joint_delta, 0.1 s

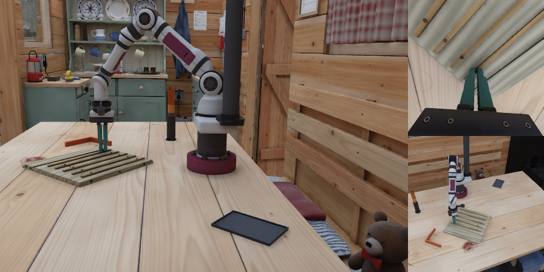R joints 22 43 102 -10 40 57, 384 -153 794, 0 0 -100, 100 1 0, 5. Camera 188 1221 1149, -13 -97 -22, -99 12 2

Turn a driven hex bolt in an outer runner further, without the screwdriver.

R500513499504486494495
